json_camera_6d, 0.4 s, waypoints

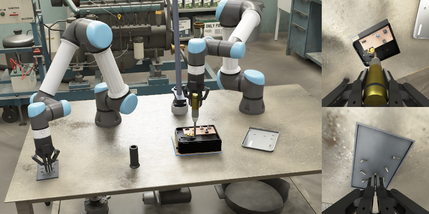R -509 273 1836, 12 96 25, 88 -22 42, 2. L 162 -23 1900, 2 90 43, 94 13 -32, 37. Camera 1045, -3 -90 -43
{"right": {"position": [-0.509, 0.273, 1.836], "rotation": [-0.461, -0.169, 0.871, 0.880, -0.216, 0.423], "gripper": 0.002}, "left": {"position": [0.162, -0.023, 1.900], "rotation": [0.346, -0.405, 0.846, 0.938, 0.134, -0.320], "gripper": 0.037}}

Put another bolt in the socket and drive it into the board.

{"right": {"position": [-0.509, 0.273, 1.836], "rotation": [-0.461, -0.169, 0.871, 0.880, -0.216, 0.423], "gripper": 0.000}, "left": {"position": [0.162, -0.021, 1.901], "rotation": [0.347, -0.405, 0.846, 0.938, 0.136, -0.319], "gripper": 0.027}}
